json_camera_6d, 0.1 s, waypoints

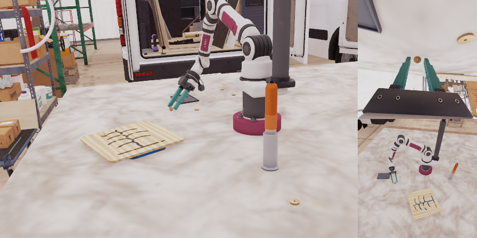R -25 -58 1552, -54 83 -15, 55 22 -80, 36. Camera 443, -6 -95 -31
{"arm": {"position": [-0.025, -0.058, 1.552], "rotation": [0.631, 0.517, 0.578, 0.554, 0.221, -0.802], "gripper": 0.036}}

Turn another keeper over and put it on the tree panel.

{"arm": {"position": [-0.025, -0.056, 1.552], "rotation": [0.631, 0.517, 0.579, 0.554, 0.221, -0.802], "gripper": 0.036}}
